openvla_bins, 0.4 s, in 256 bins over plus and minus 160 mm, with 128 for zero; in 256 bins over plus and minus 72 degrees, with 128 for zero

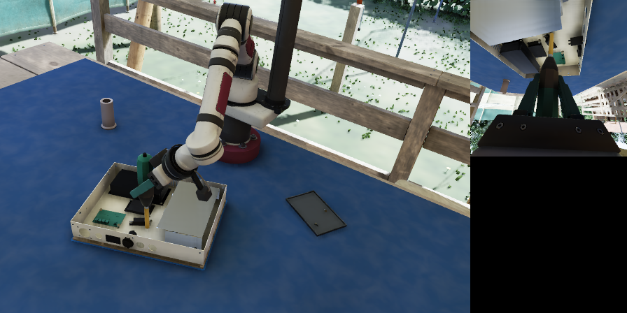R -208 70 954, -63 37 69, -52 46 -72, 34. Camera 768, 9 -81 -58

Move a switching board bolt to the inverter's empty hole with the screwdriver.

128 128 128 128 128 128 0
